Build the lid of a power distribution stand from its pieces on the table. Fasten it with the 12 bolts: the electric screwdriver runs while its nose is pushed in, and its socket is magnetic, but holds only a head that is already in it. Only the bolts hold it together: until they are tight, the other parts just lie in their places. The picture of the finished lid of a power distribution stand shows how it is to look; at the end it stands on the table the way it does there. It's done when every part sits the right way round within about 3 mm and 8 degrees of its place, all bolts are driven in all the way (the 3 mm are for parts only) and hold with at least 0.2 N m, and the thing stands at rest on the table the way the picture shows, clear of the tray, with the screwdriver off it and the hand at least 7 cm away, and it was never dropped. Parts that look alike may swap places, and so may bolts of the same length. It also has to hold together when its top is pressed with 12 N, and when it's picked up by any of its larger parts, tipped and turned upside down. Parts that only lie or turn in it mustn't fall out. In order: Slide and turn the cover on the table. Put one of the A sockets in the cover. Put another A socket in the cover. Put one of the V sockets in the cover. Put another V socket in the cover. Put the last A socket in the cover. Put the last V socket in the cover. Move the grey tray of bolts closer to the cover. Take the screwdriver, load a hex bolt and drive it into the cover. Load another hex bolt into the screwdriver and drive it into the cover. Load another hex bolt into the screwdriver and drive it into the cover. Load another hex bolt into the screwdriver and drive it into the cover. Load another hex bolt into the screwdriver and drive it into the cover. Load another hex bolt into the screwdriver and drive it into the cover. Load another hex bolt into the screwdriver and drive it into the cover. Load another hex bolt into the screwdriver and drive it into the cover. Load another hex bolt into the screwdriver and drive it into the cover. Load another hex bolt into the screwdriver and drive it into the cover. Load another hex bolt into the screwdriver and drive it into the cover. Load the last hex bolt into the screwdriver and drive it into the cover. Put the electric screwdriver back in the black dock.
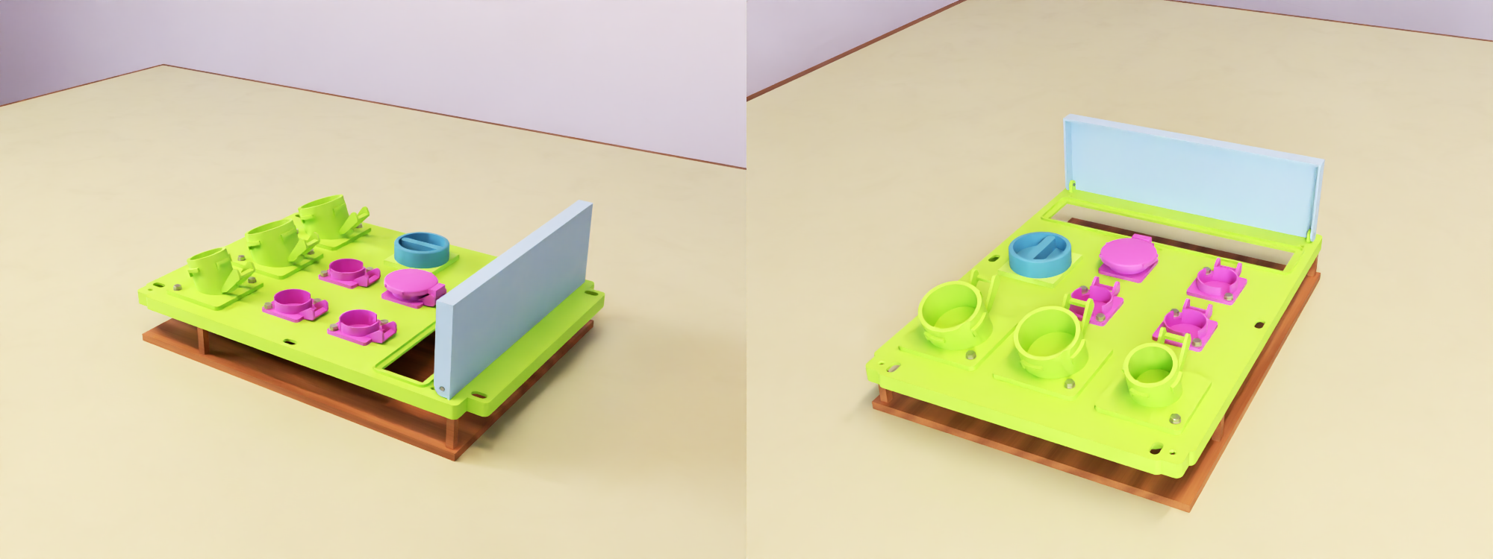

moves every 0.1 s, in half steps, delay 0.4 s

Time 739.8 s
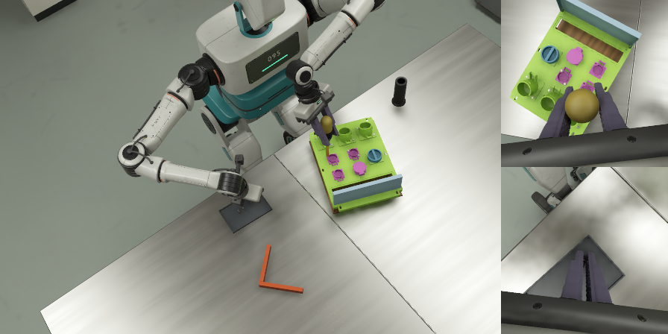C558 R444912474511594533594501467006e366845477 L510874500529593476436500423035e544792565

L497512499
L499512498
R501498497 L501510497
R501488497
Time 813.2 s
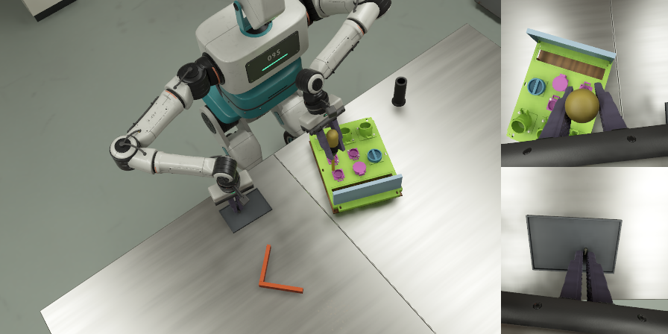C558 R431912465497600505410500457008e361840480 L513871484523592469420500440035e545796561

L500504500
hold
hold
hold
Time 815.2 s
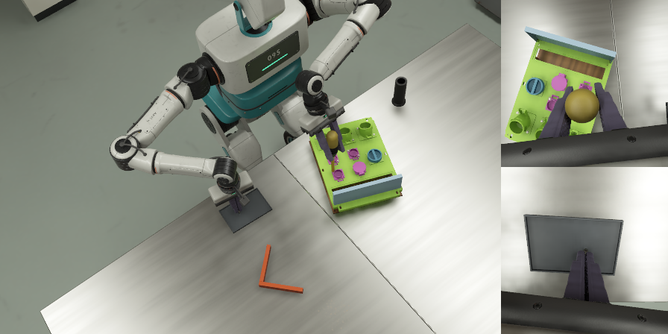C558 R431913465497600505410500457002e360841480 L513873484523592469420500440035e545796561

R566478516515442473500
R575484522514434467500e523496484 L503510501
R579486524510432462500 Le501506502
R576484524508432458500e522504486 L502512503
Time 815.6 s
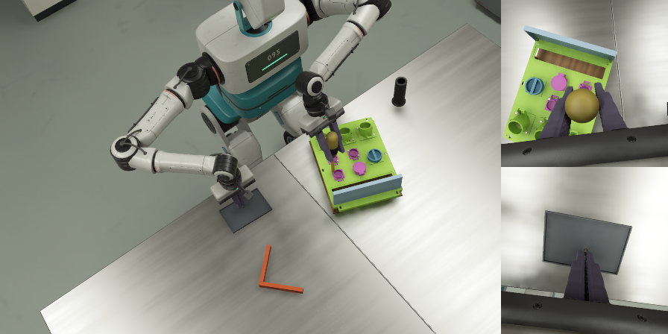C558 R435907466501600508415505447002e362840479 L513874484523592469420500440035e545797561

R576484524504432456500
R579482524502434453500 L498510501
R577484525499438452500 L497512499
R576482524497440449500 L498510497
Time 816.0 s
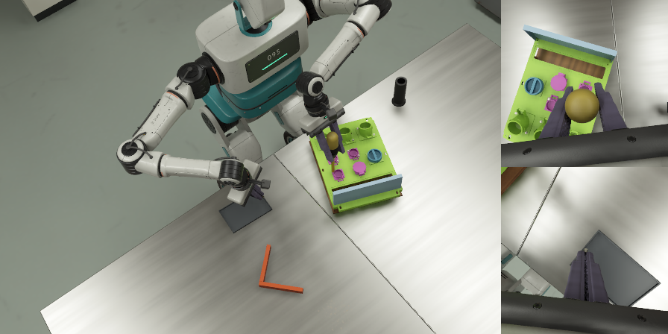C558 R453903472520595524460530414002e367840476 L513874484523592469420499440035e546797561

R575482522493440447500
R574482520491446446500 L501510497
R564484517491456451500e525518491 L502510496
R550484514492466460500 L503510498
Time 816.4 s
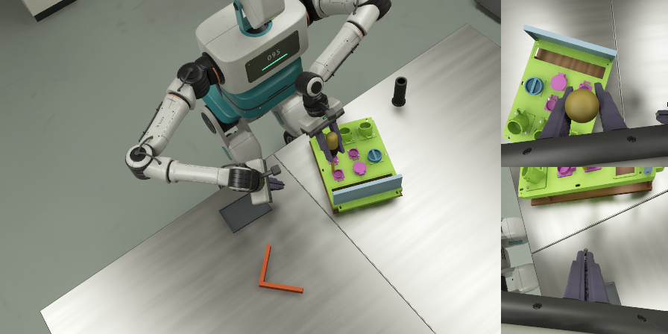C558 R470899477536585539517535408002e373842472 L513874484524592469420500440035e545797561

R535480513493480476500
R521482510498492489500 L503510501
R509490506
hold
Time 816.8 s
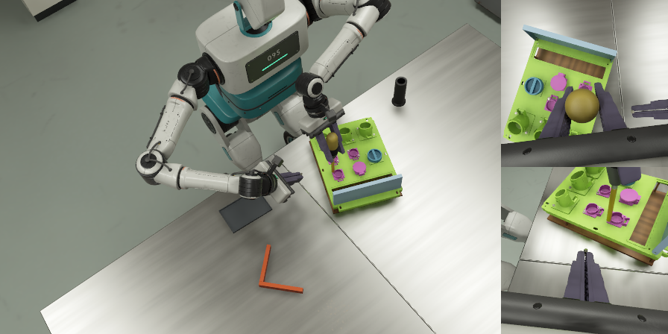C558 R485895481549571550560514421002e379847470 L513874484523593470420500440035e545798560

R499500498 L500510500
hold
hold
hold
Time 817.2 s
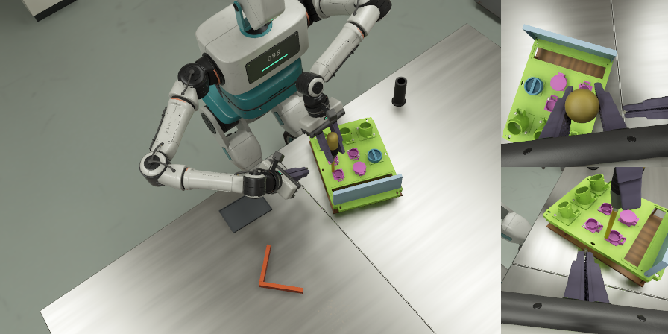C558 R489892483551568552566508425002e382848469 L513875484523592469420500440035e546798561

hold
hold
hold
hold
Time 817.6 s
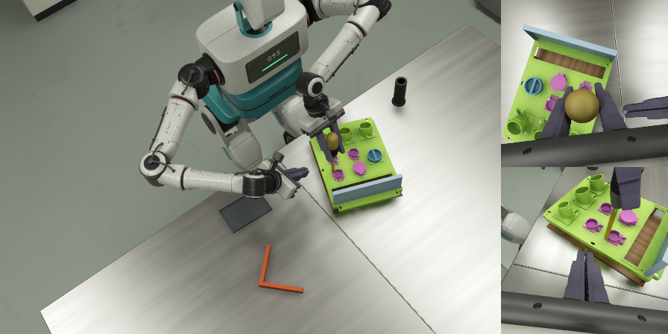C558 R489892483551568552566508425002e382848469 L513875484523592469420500440035e545798561

hold
hold
hold
L500510500
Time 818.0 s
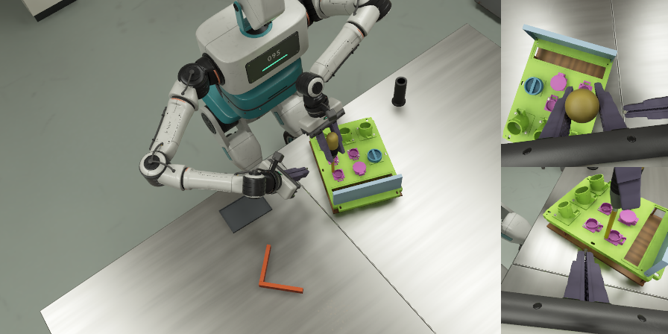C558 R489892483551568552566508425002e382848469 L513875484523592469420500440035e545798561

hold
hold
hold
hold
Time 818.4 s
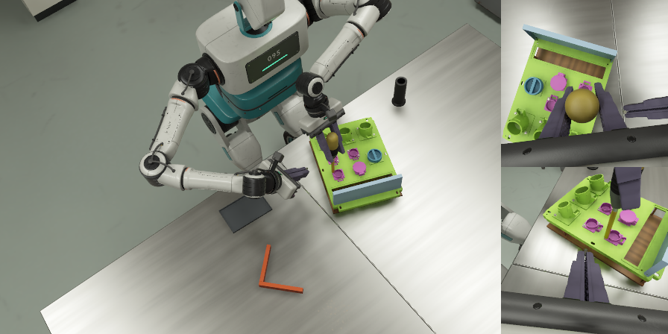C558 R489892483551568552566508425002e382848469 L513875484523592469420500440035e545798561

L502510499
hold
hold
hold
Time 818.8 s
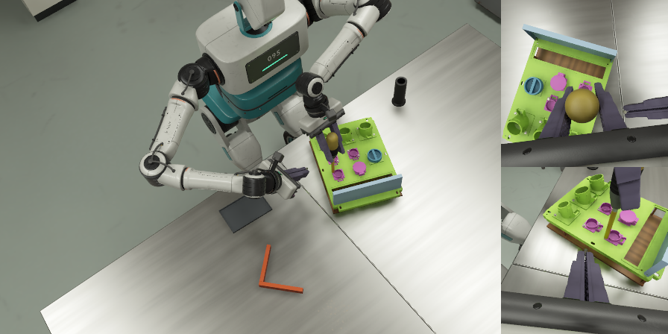C558 R489892483551568552566508425002e382848469 L513875484523592469420500440035e545798561

L500510500
hold
hold
hold
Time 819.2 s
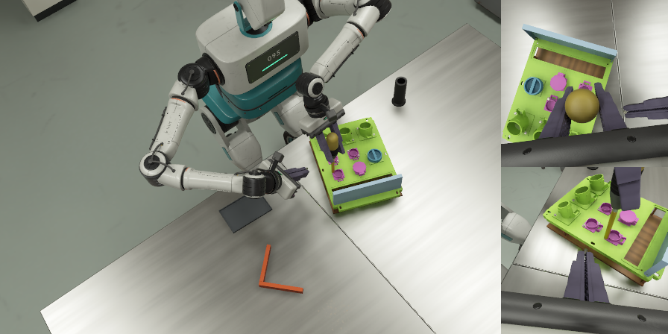C558 R489892483551568552566508425002e382848469 L513875484523592469420500440035e545798560

hold
hold
hold
hold
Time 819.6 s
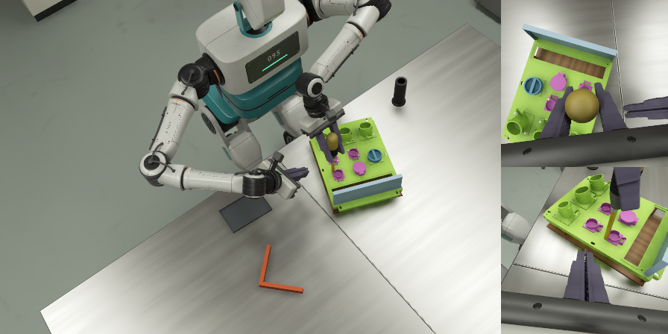C558 R489892483551568552566508425002e382848469 L513875484523592469420500440035e545798560

hold
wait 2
L500506500
L501500502500496500500
L501496502500492500500
